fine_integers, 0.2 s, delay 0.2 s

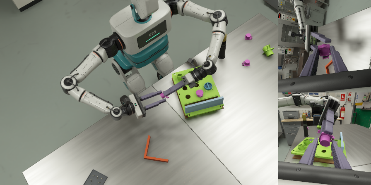R 450 -182 175, 22 97 -11, 96 -23 -14, 41. L 460 -153 191, -28 -88 -39, -27 47 -84, 34. Base. Camera 1211 -631 1663, -49 21 -85, 58 80 -14
45047,-18227,17467,-15172,-10451,-12096,4070,46045,-15304,19078,1210,-23341,14433,3421,0,0,0

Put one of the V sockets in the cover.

44401,-20740,17764,-15172,-10450,-12090,4070,45900,-12598,17762,412,-24830,12878,2233,-3,12,4
